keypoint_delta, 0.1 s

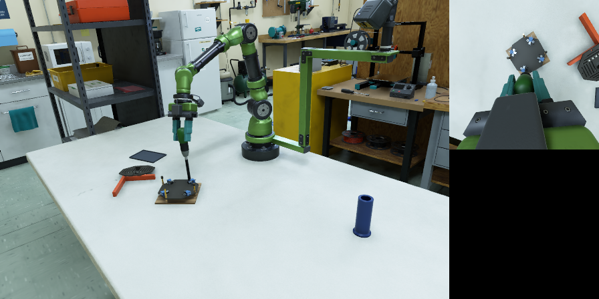R -177 393 1077, -9 94 -33, -89 7 45, 36. Camera 590, -2 38 92, 100 6 0

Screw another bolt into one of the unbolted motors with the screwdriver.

R500501502469502516533497484
